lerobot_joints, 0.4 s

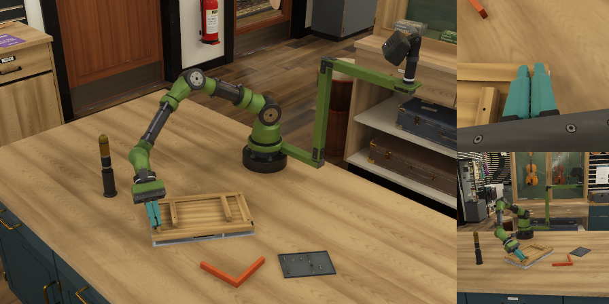R joints 29 57 34 79 19 49 66, 574 78 64, 30 70 -64, 92 -40 0, 6. Camera 1329 1145 1051, -61 -61 -50, -71 70 0
{"j1.pos": 29.4, "j2.pos": 57.1, "j3.pos": 34.2, "j4.pos": 79.0, "j5.pos": 18.8, "j6.pos": 49.0, "j7.pos": 65.9, "grip.pos": 6}

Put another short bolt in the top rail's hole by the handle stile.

{"j1.pos": 29.2, "j2.pos": 58.0, "j3.pos": 34.1, "j4.pos": 78.6, "j5.pos": 19.0, "j6.pos": 48.4, "j7.pos": 65.6, "grip.pos": 0}
